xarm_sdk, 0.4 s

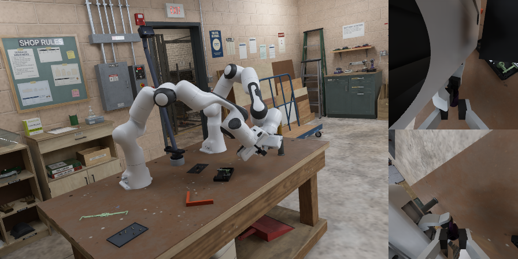R 609 117 139, -1 68 -73, -42 -67 -61, 15. L 605 145 125, 0 -71 -70, -100 0 0, 14. Camera 1510 -1163 643, -73 66 -21, 69 72 -13
right.set_servo_cartesian([609.0, 117.5, 139.0, -140.0, 17.4, -18.3])
right.set_gripper_position(159)
left.set_servo_cartesian([604.5, 145.4, 125.4, 179.9, -45.5, -90.2])
left.set_gripper_position(144)

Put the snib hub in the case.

right.set_servo_cartesian([609.2, 117.4, 139.2, -140.0, 17.4, -18.3])
right.set_gripper_position(100)
left.set_servo_cartesian([604.5, 145.3, 125.5, 179.9, -45.5, -90.2])
left.set_gripper_position(303)
